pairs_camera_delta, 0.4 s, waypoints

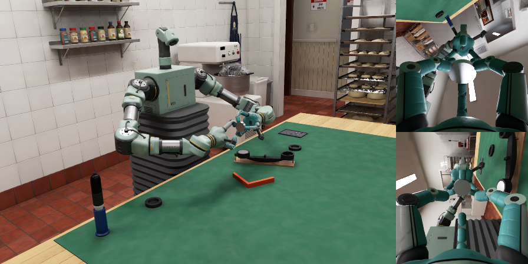R 151 -5 1560, 65 -26 72, -34 74 58, 52, tips 0 -34 135, 29 17 136, -29 17 135. L 192 -21 1610, -65 28 -71, 76 19 -62, 43, tips 0 30 132, 25 -14 132, -26 -14 132. Base. Camera 671, -5 -95 -30

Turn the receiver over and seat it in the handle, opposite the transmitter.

R: position x=+26 y=-9 z=+31 rotation rx=+0.0 ry=+0.0 rz=+0.2 grip=+1 thumb thumb_x=+0 thumb_y=+0 thumb_z=+1 index index_x=+0 index_y=+0 index_z=+0 middle middle_x=-1 middle_y=+0 middle_z=+0 | L: position x=-3 y=+0 z=-2 rotation rx=-1.6 ry=-0.1 rz=-0.3 grip=-14 thumb thumb_x=+0 thumb_y=-7 thumb_z=-3 index index_x=-10 index_y=+6 index_z=-5 middle middle_x=+11 middle_y=+7 middle_z=-6 | base forward=+0 left=+0 turn_left=+0.0
